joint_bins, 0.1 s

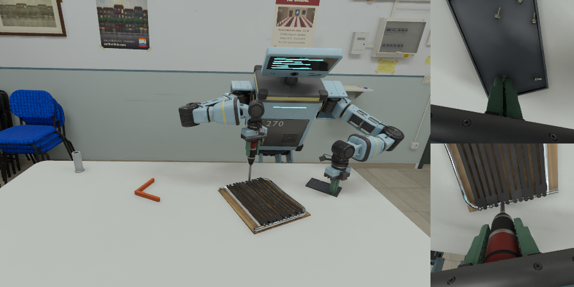R joints 109 54 -73 136 -87 100 57, 360 -210 177, 0 0 -100, 41 -91 0, 37. L joints 89 44 -80 118 -113 90 -87, 419 178 15, 0 0 -100, -37 93 0, 2. Torso joints 385. Base. Camera 1411 -408 654, -92 2 -38, 1 100 2

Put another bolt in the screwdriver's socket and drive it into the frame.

128 128 128 129 128 128 126 62 128 128 128 128 128 128 128 8 128 128 128 128
